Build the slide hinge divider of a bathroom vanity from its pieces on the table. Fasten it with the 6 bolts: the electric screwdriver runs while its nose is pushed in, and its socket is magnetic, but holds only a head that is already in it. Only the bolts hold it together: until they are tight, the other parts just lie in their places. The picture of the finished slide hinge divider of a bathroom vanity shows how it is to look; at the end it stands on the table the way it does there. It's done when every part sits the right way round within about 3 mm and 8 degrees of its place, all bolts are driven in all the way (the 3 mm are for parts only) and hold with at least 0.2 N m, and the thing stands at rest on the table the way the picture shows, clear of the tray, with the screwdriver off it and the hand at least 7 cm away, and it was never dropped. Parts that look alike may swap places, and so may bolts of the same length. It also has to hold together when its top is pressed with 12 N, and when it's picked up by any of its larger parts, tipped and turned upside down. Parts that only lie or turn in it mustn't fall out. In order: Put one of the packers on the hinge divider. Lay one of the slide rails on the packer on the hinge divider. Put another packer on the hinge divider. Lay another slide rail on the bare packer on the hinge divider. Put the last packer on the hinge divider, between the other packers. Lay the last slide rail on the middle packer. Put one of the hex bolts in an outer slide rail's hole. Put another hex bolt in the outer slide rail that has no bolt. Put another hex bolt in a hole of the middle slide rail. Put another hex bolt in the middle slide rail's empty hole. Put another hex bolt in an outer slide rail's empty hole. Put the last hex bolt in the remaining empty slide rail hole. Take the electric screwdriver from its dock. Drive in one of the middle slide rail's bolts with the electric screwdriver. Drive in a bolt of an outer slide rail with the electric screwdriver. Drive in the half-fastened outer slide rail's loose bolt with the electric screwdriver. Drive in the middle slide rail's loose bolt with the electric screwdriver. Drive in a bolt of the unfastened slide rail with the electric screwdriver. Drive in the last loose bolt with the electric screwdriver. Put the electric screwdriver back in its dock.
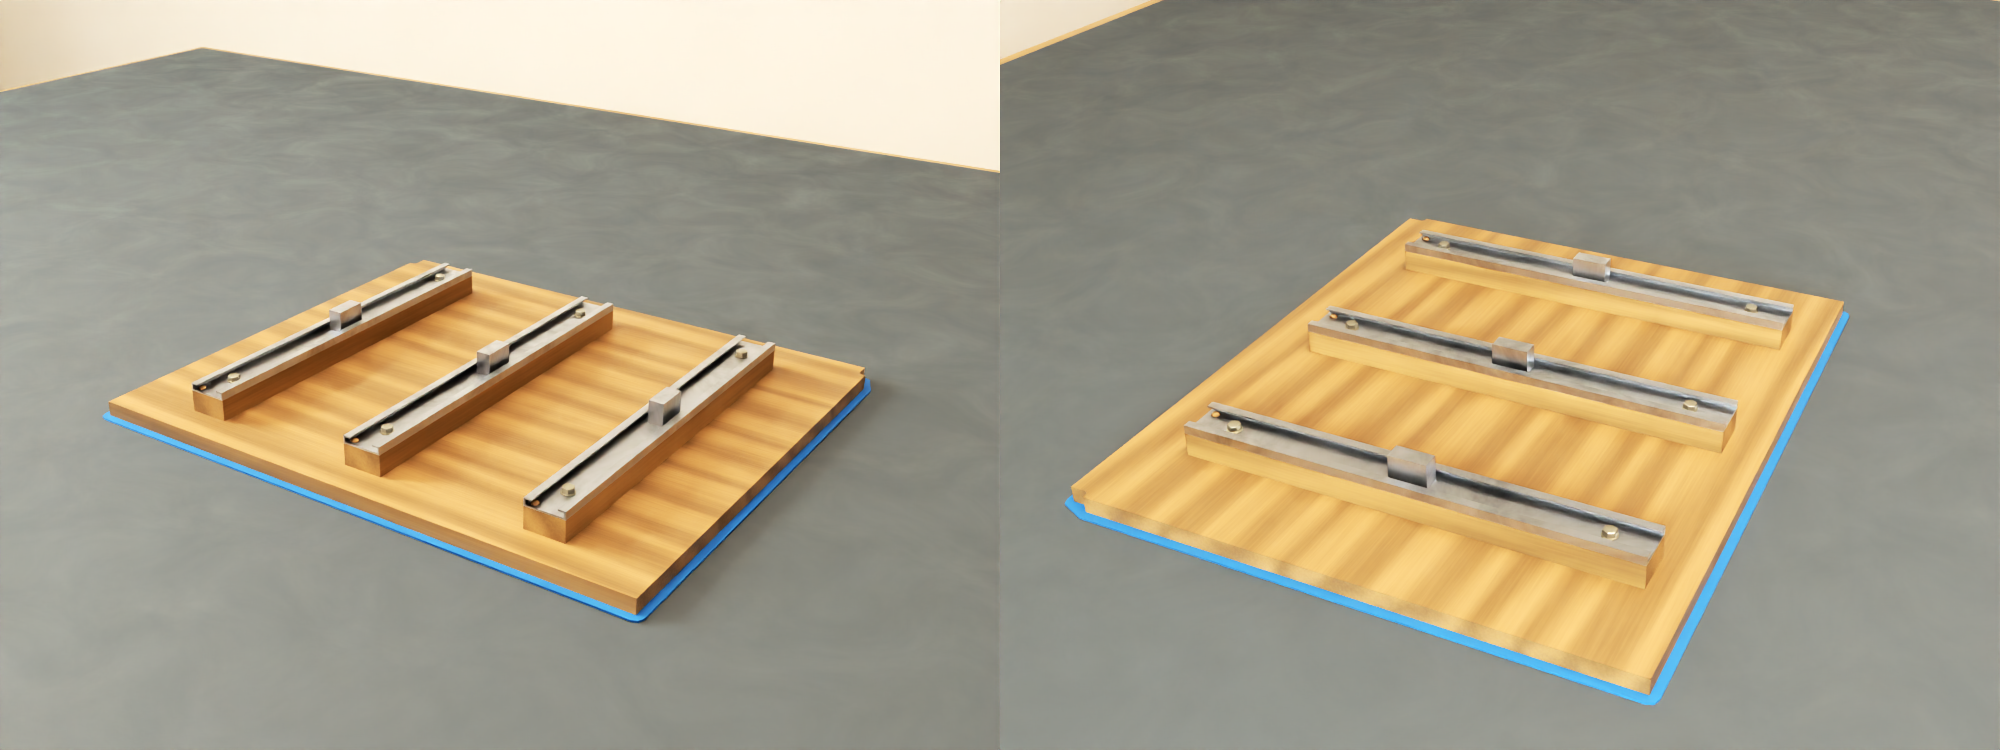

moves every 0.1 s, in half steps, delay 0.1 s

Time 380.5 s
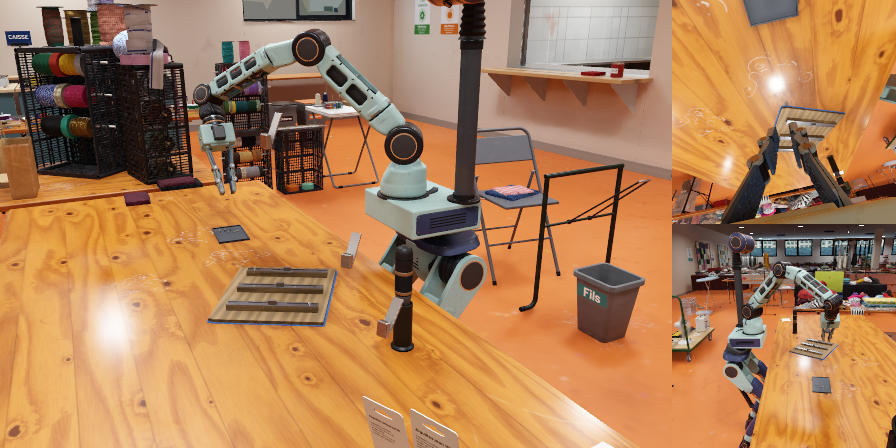C518 R420605657520584450593499537019e483511667

R501534554486534497500
R501536554486536499500
R501536556486536499500
R501534554488534499500
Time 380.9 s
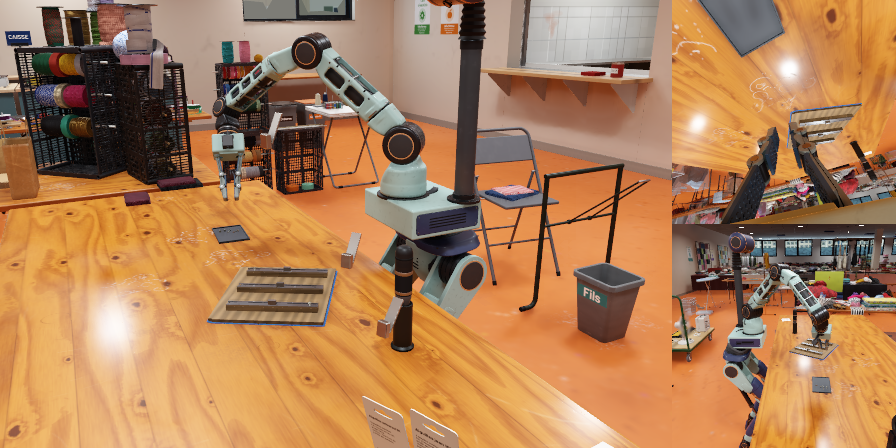C518 R421613669507578438599499511019e483513677

R503536556487534501500
R503536556485536501500
R501536556485536503500
R501538556487534503500
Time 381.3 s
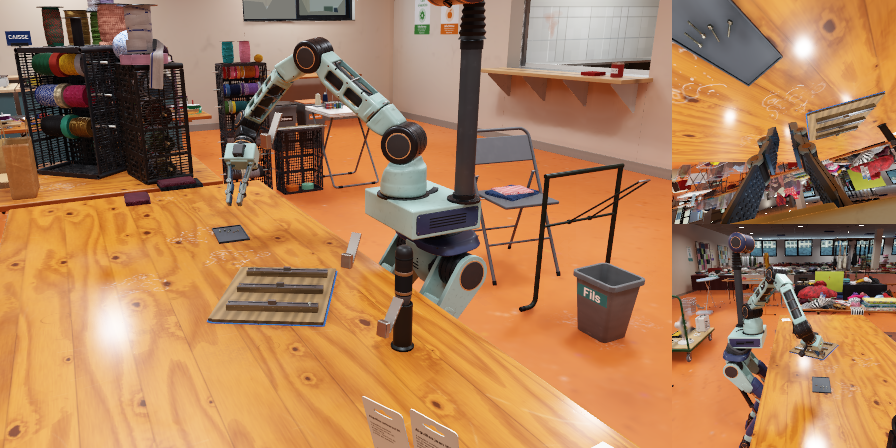C518 R421621681490571430599499484019e484517687

R503536556489534503500
R501534556488536505500
R499534555488536505500
R498538557488536505500
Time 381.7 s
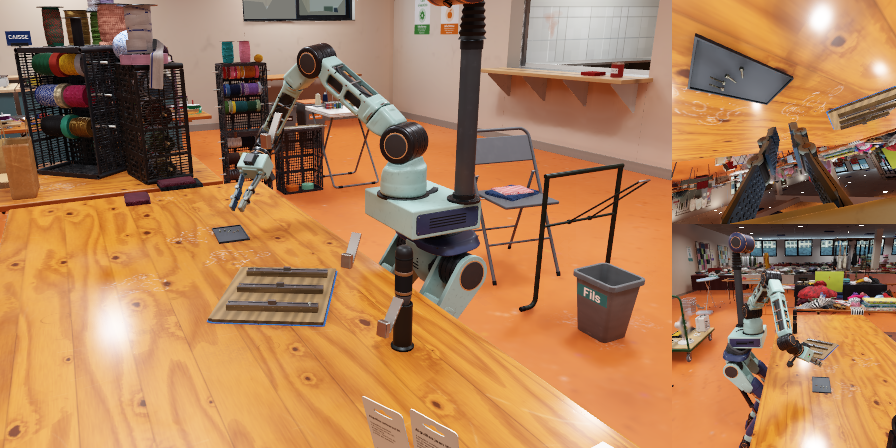C518 R421628693468563429591500459019e486521697

R499538553488534507500
R500538549490532508500
R500538543492528506500
R499536537495522505500
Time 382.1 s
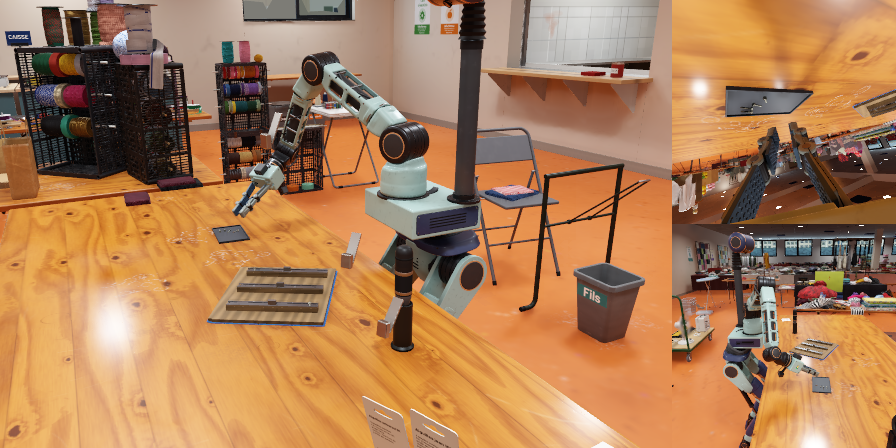C518 R421637704449555434579499438019e488527708

R502534525495516505500
R501530513497510503500
R501522506500506502500
R500514502
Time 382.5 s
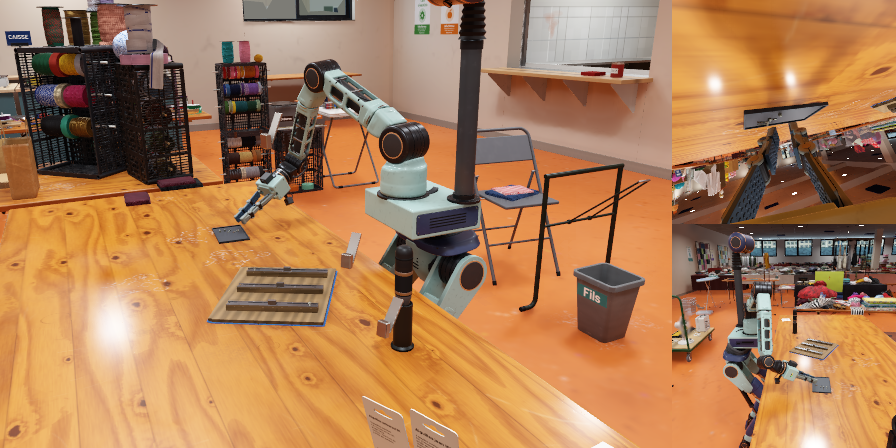C518 R422644709440551438572499430019e489533714

R500508502
hold
hold
hold
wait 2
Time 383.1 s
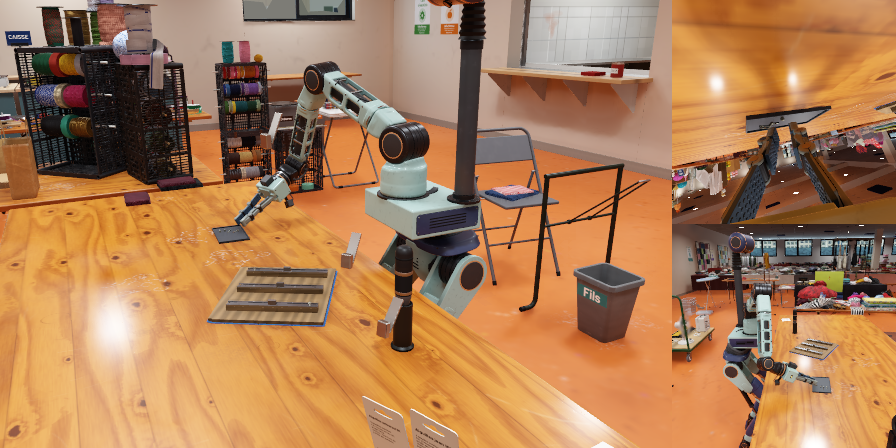C518 R421645710440551439571500430019e489535715

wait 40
R500502498500500500493
R499502496
R496506493
R490510489
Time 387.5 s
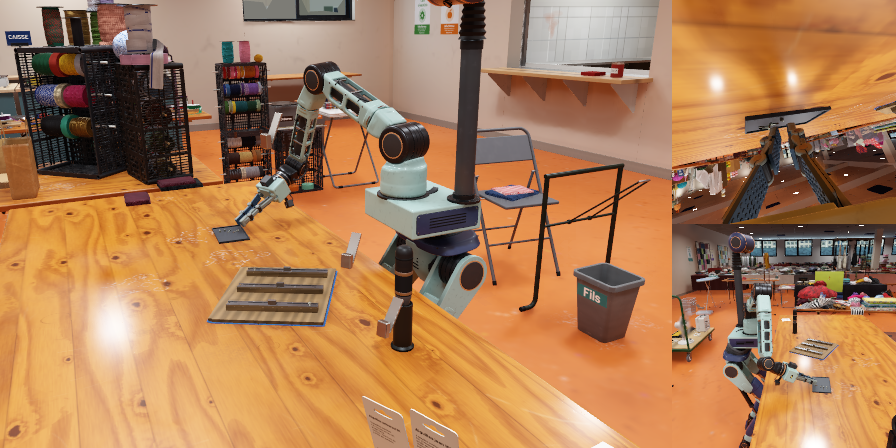C518 R421645709440551439571500430012e489535714

R488512489
R492512490500500498500
R496512493
R497510497500500500500
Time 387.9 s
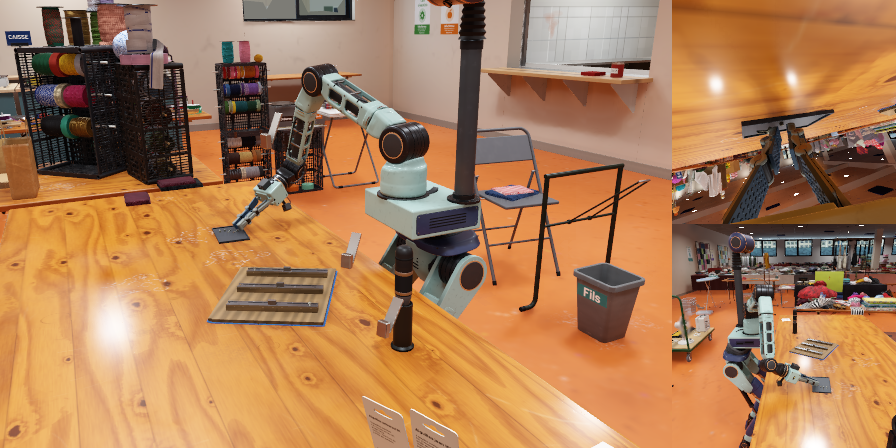C518 R419648707440552439571499430012e487536714

R498506501
R500504502
hold
hold
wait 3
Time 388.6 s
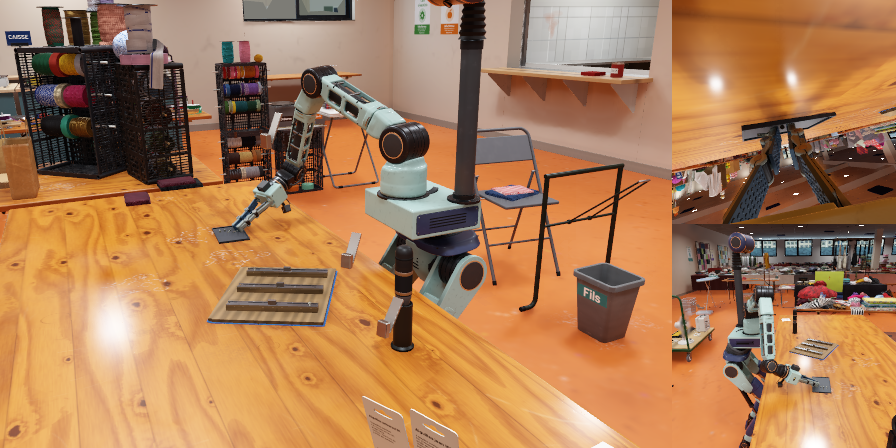C518 R419649707440551439571499430012e487538714

R500502500500500500494
hold
hold
hold
hold
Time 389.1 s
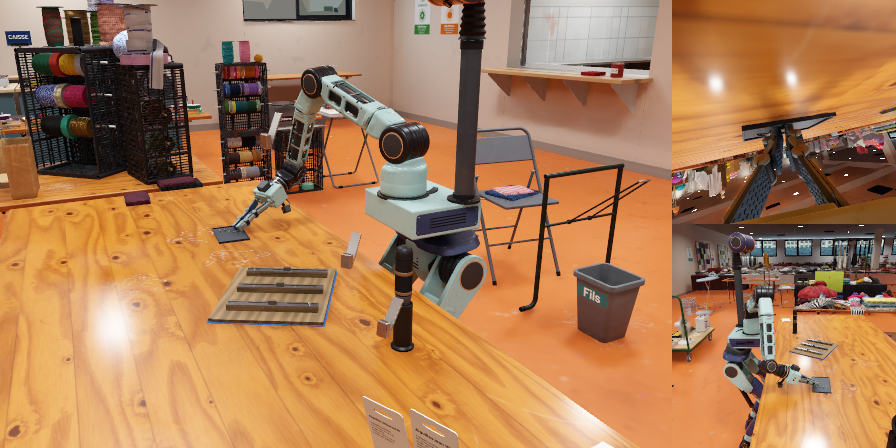C518 R419649707440551439571499430006e487538715

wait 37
R500498500
R500494500
R500482498
R501470494500498498500
R502464482503496497500
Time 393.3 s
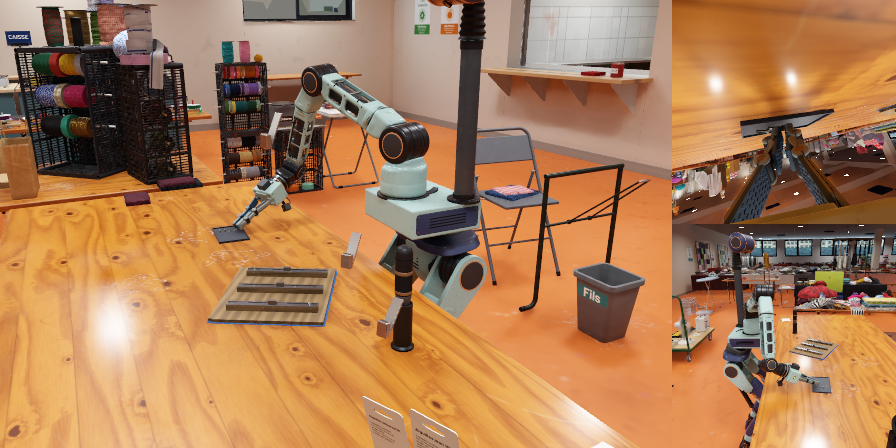C518 R419647706440552439571499430006e487536714

R504462468506494493500
R505466452511492490500
R507474438513488489500
R507482419515486487500
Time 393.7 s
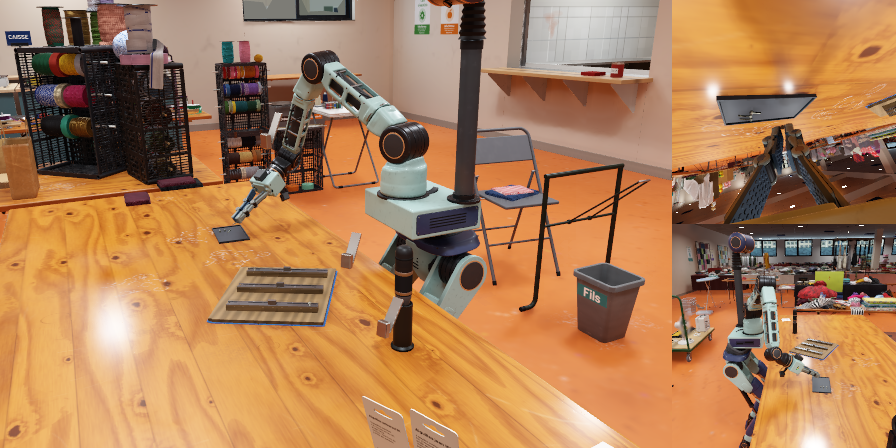C518 R420639698446558439575499433006e488526706

R510488406520484484500
R512490398523482483500
R513492396523480483500
R512496398523480483500
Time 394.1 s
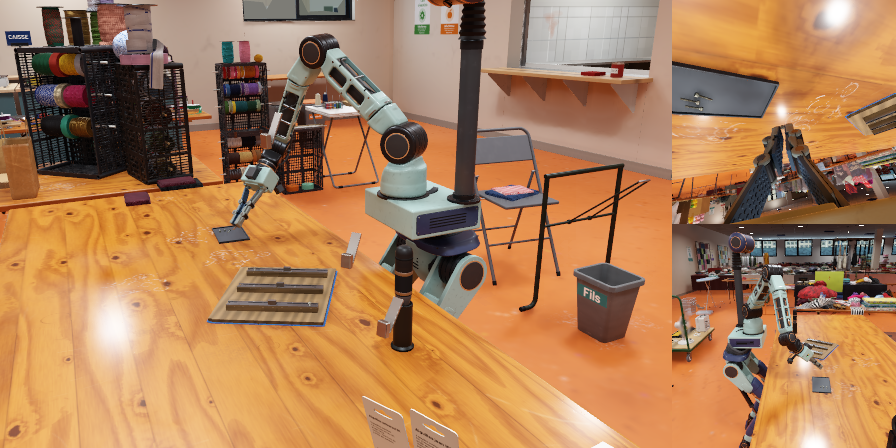C518 R422637678461573444582500443006e488514690

R513498396524480485500
R515498397526482486500
R518496399526482488500
R522494400526482488500
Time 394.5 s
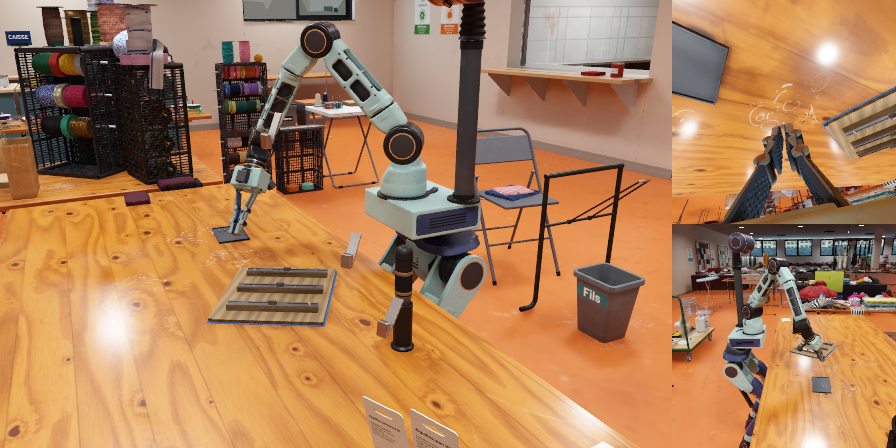C518 R425636655477586454589500455006e489506671

R525494403526480488500
R531496407525480490500
R538498412527482490500
R545498414527482492500
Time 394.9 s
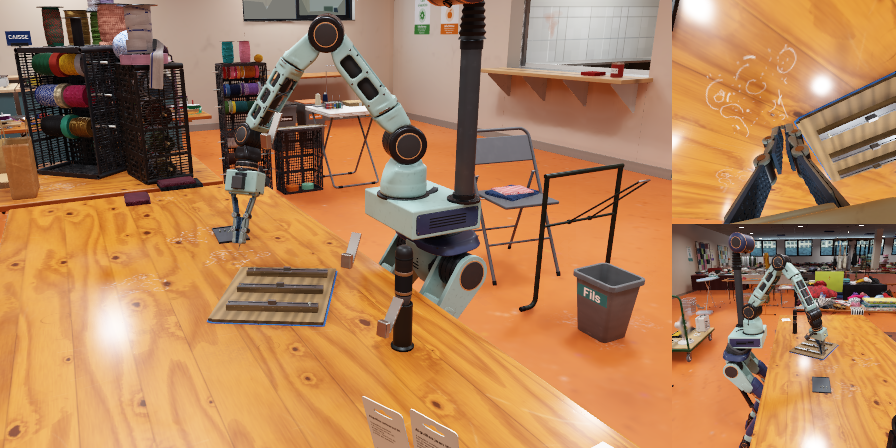C518 R431635635490595469595500468006e494502652

R551498416527482492500
R560498422529482493500
R568498424528482494500
R575498428528482496500
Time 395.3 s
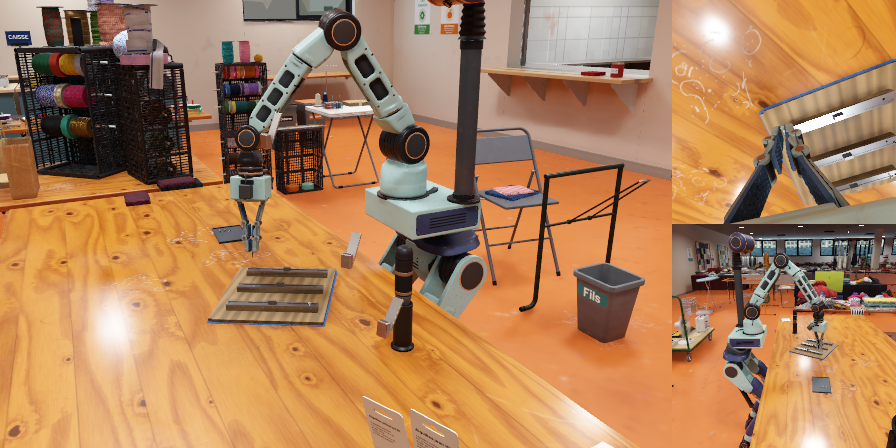C518 R443634617498599489598500482006e502500634

R577496430528482496500
R579494429528482496500
R579496429530482497500
R581496429529482499500
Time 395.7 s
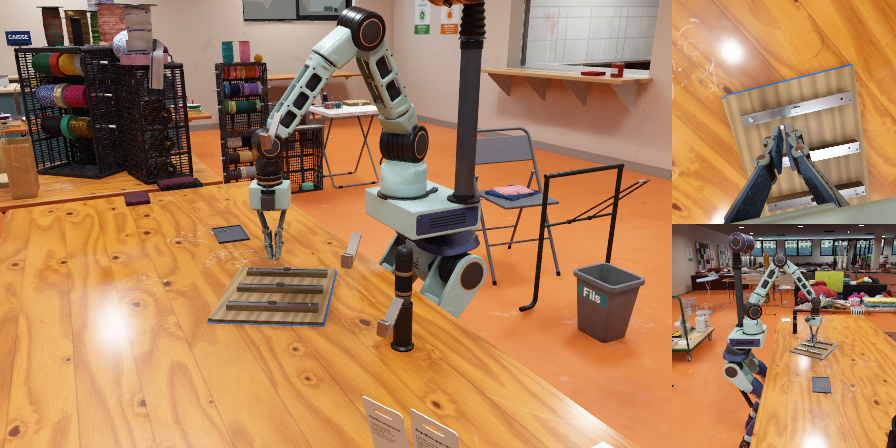C518 R460633601501599510600500495006e515500619

R579494429529482501500
R574494433527482500500
R567500436525484500500
R556508448520488501500
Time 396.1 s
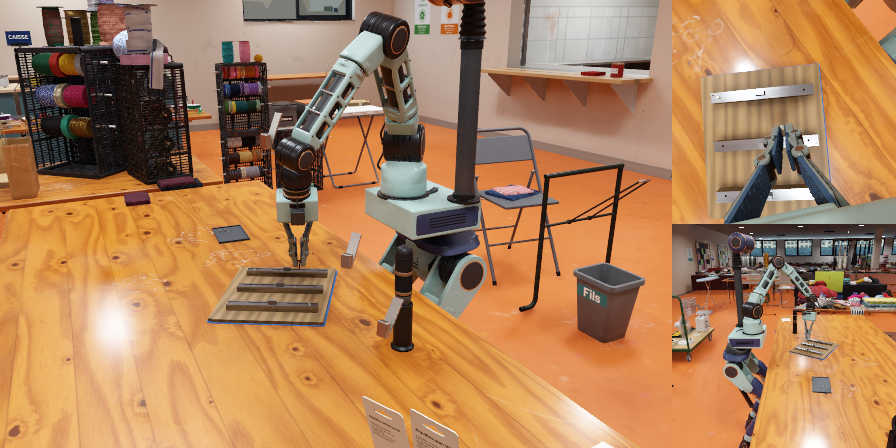C518 R476632586497595531600500509006e527503606

R544514461516490502500
R530518476510492500500
R518522484506496499500
R508524492502498500500
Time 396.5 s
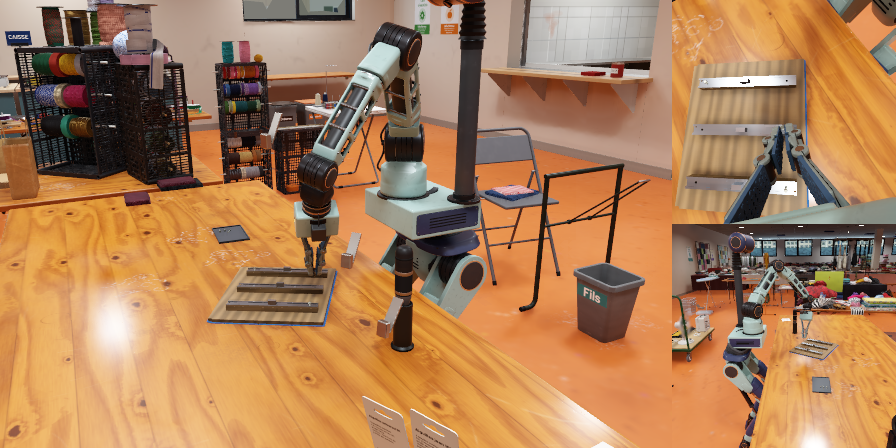C518 R485635579494591541599500516006e534510596

R503524497
R500518500
R498510500
R498504500
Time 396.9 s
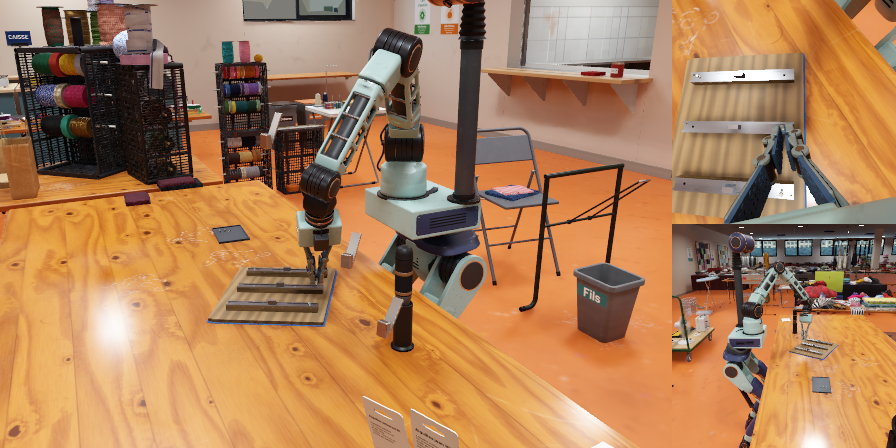C518 R485640578493591541599500516006e534513593

hold
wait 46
R500502500
R500504500
R500506502
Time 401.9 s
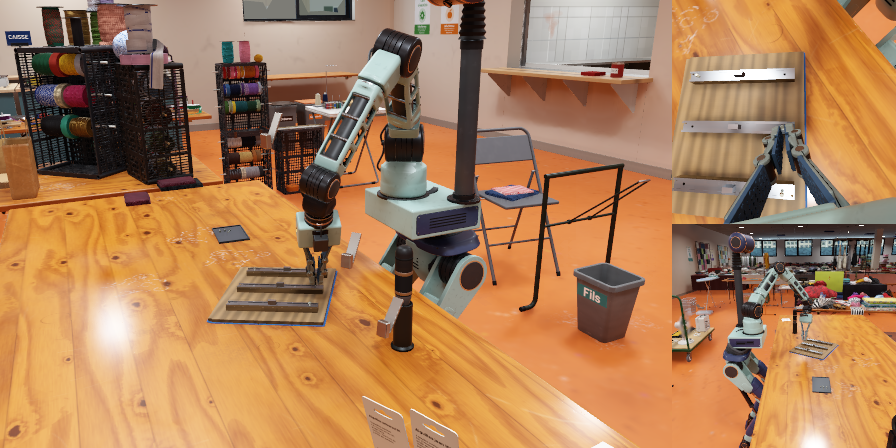C518 R485640578493591541599500516006e533513593

R498508501
R498510500
R500510498
R500510500
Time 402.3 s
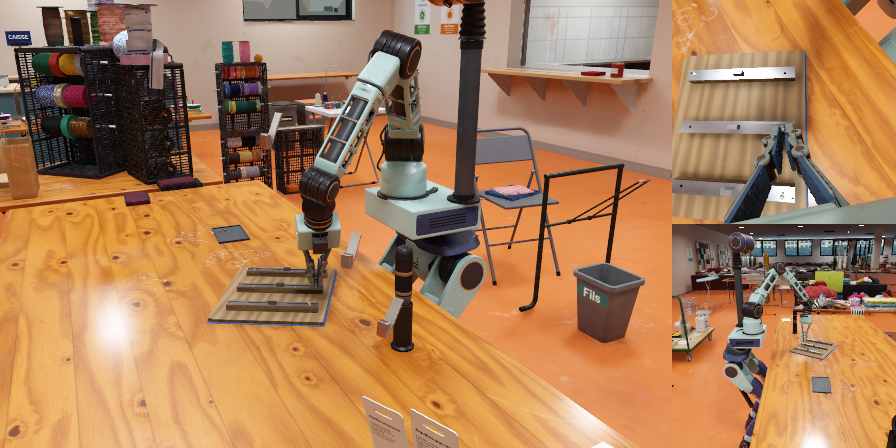C518 R485642578493591541599500516006e533514592

R500508500
R500504500
R500502500
hold
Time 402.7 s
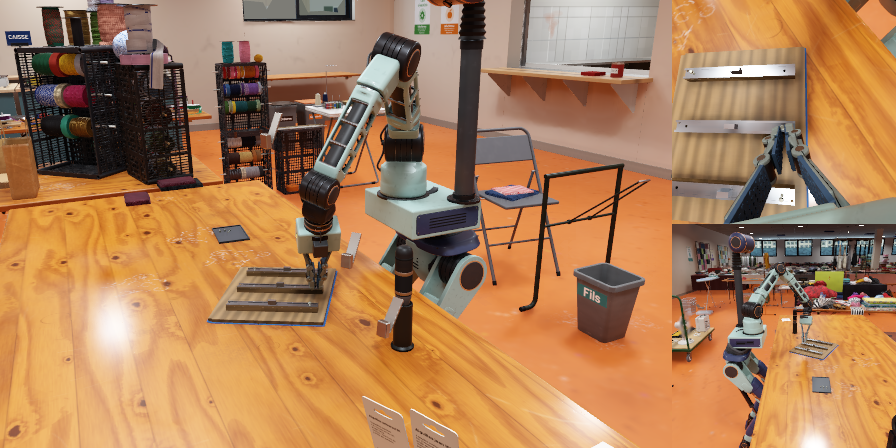C518 R485644578493591541599500516006e533515591

hold
hold
R500500500500500500509
hold
R500498500
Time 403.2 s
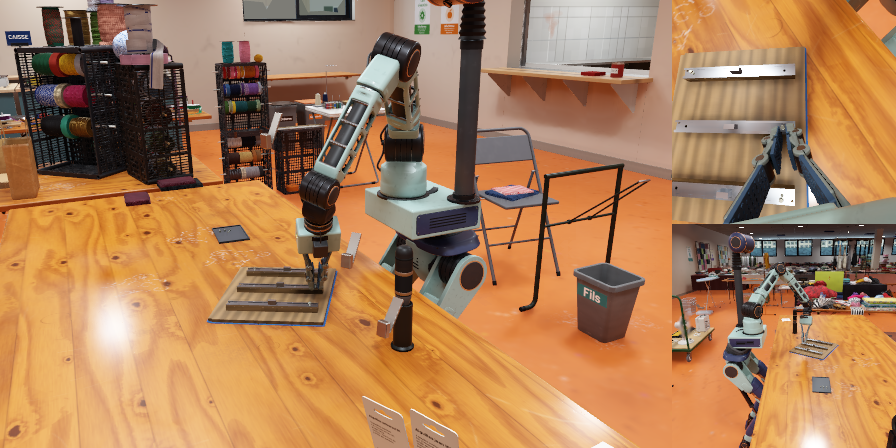C518 R485644578493591541599500516015e533515591

hold
hold
hold
hold
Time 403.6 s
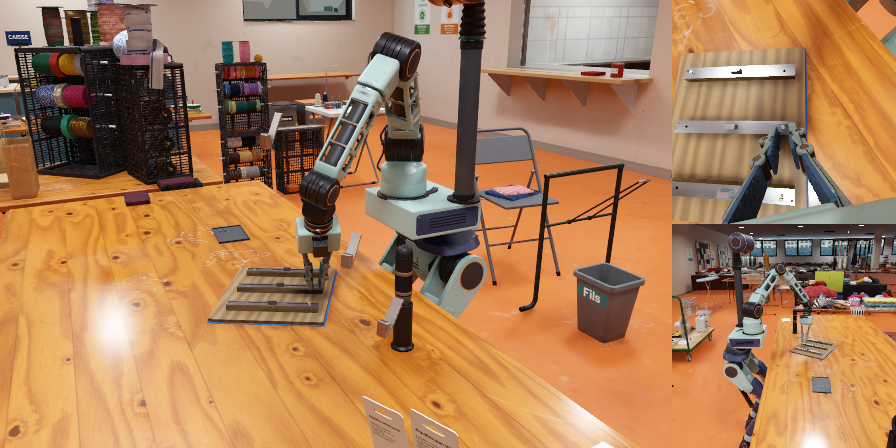C518 R485643578493591541599500516015e533515591

hold
hold
hold
hold
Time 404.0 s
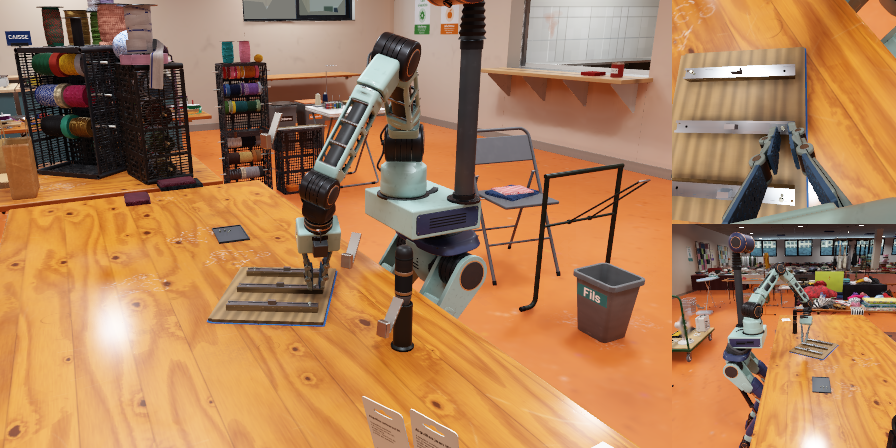C518 R485643578493591541599500516015e533515591

hold
hold
hold
hold
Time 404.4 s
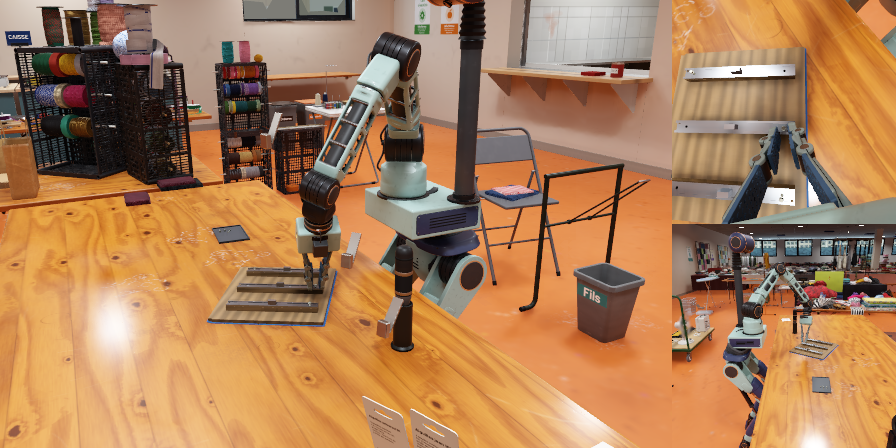C518 R485643578493591541599500516015e533515591

hold
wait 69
R500500500500500500505
R500496500
R500490500
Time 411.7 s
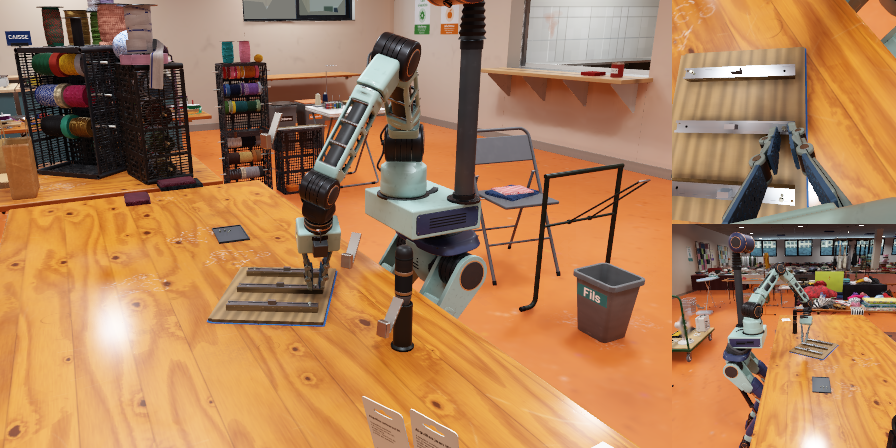C518 R485643578493591541599500516015e533515591

R498480501
R496470501500498500500
R493466504498494500500
R487466509496490499500
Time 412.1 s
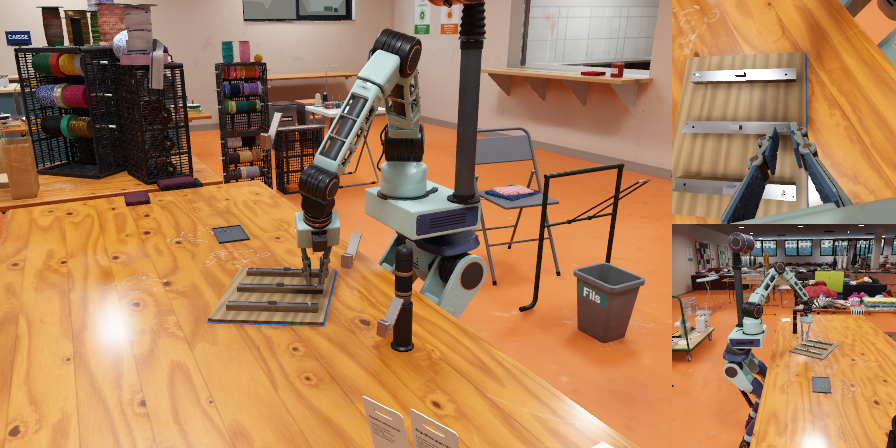C518 R484639578493591541599500517020e533512593

R480472516492484498500
R472480520490480498500
R465488525491474496500
R458496529489470495500
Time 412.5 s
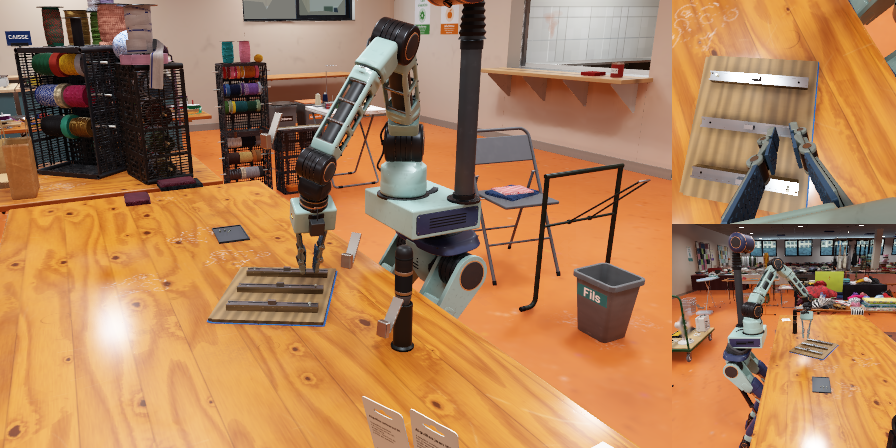C518 R480633581490593535596500528020e533506601

R456502530487468495500
R454504530487468493500
R454504528487466493500
R454504528487466493500
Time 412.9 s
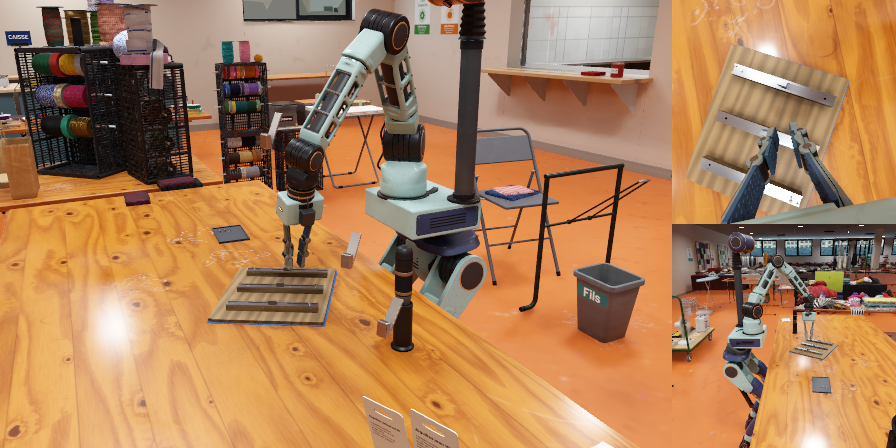C518 R471633587487596524587499550020e527501609

R454502528488466491500
R454500530488466489500
R456500530488466489500
R456502528490468489500
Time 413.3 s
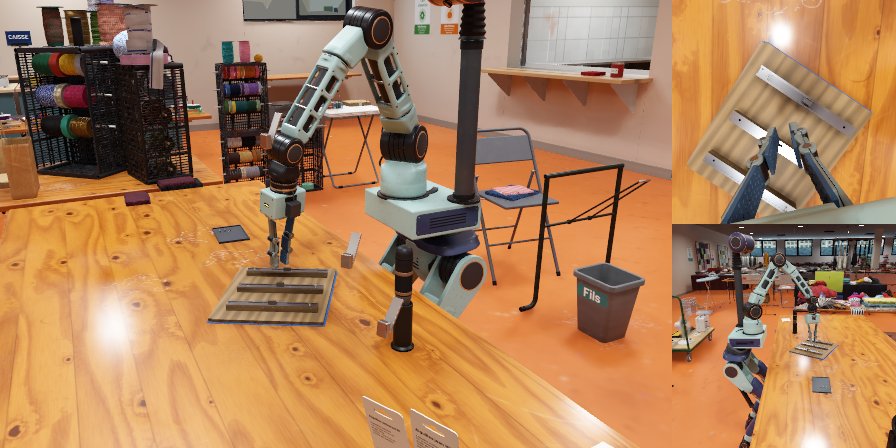C518 R461634594490599511571499570020e517499618

R456504528491468487500
R456504530491466487500
R455502532493466488500
R458504531493466486500
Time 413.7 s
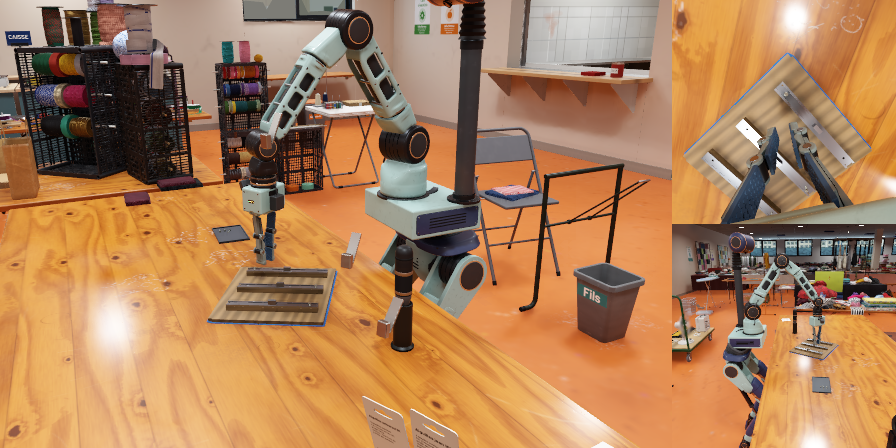C518 R451634600497600502551500586020e506500627

R458504529493466486500
R456504528495466486500
R456502528497466487500
R456502530497466485500
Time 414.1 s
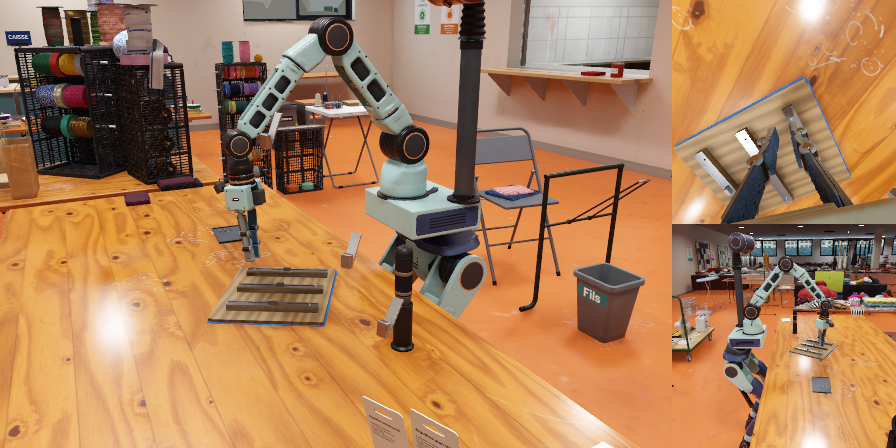C518 R442635606507600498528500596020e495505633

R458502531497468485500
R458504531499468485500
R461504532499466485500
R463504534501466486500
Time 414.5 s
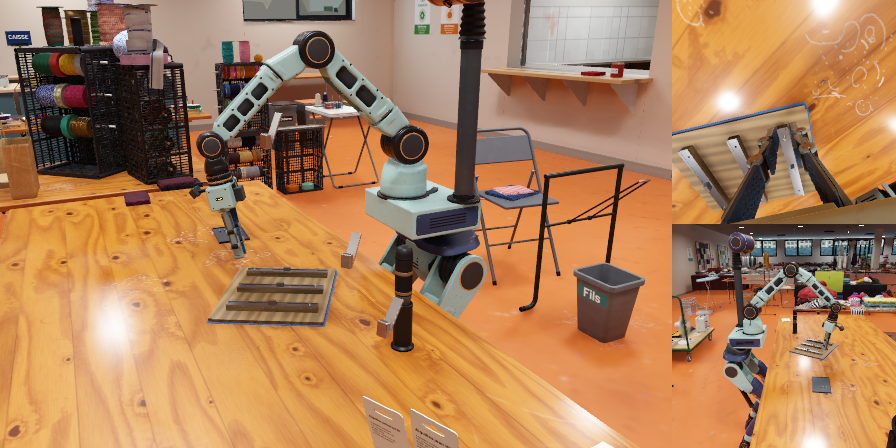C518 R433635613519598500503499600020e484513637

R466504537501468486500
R470504540503468486500
R473504545503466486500
R477502546505466487500
